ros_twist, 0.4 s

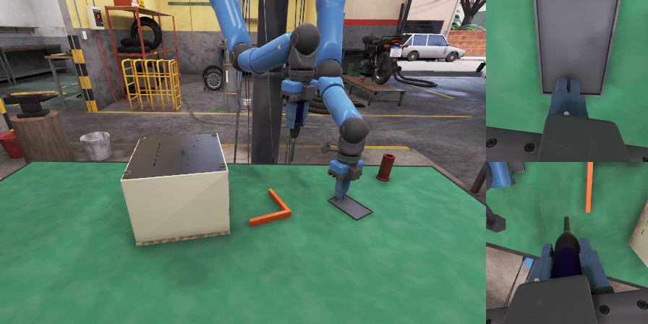R 490 116 255, 0 0 -100, 63 -78 0, 31. L 493 287 20, 1 1 -100, 50 -87 0, 2. Base. Camera 1218 66 492, -88 -13 -46, -15 99 1

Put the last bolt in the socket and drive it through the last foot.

right_twist: {linear: {x: 0.000, y: 0.000, z: 0.000}, angular: {x: 0.00, y: 0.00, z: 0.00}}
right_gripper: {position: 0.021}
left_twist: {linear: {x: 0.004, y: 0.006, z: 0.005}, angular: {x: 0.00, y: 0.00, z: 0.00}}
left_gripper: {position: 0.005}
cmd_vel: {linear: {x: 0.000, y: 0.000}, angular: {z: 0.000}}
